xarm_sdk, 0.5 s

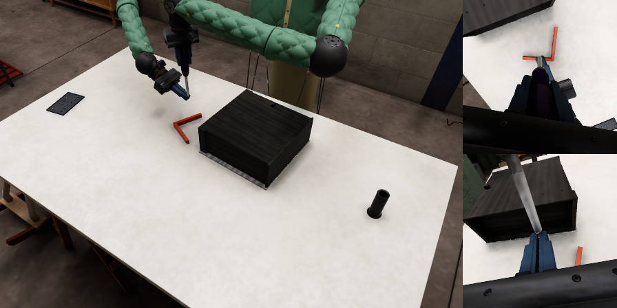R 660 -136 921, 1 91 -41, 100 -1 0, 1. L 661 -125 1083, 0 0 -100, 81 -59 0, 27. Base. Camera 1524 628 1758, -59 -38 -71, -54 84 0
right.set_servo_cartesian([659.6, -136.4, 921.4, -179.8, -65.8, 89.3])
right.set_gripper_position(11)
left.set_servo_cartesian([660.7, -125.3, 1082.9, -179.9, 0.0, 53.7])
left.set_gripper_position(212)
base.move(0.0, 0.0, 0.0)

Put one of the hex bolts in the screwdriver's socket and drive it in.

right.set_servo_cartesian([659.1, -136.4, 921.8, -179.6, -65.9, 89.1])
right.set_gripper_position(0)
left.set_servo_cartesian([659.8, -124.6, 1082.3, -180.1, 0.0, 85.1])
left.set_gripper_position(135)
